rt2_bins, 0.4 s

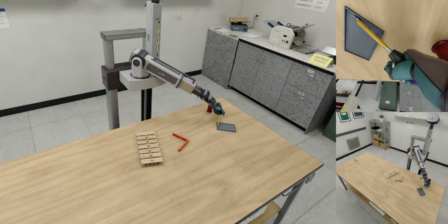R 553 522 830, 69 72 -9, -21 8 -98, 0, tips 36 64 102, 19 31 73, 5 29 74, -9 26 68, -20 28 67. Base. Camera 1591 -749 1815, -69 47 -55, 53 85 6

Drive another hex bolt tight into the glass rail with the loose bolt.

0 128 128 126 130 127 126 255 128 128 128 128 128 128 128 128 128 128 128 128 128 128 129 128 128 128
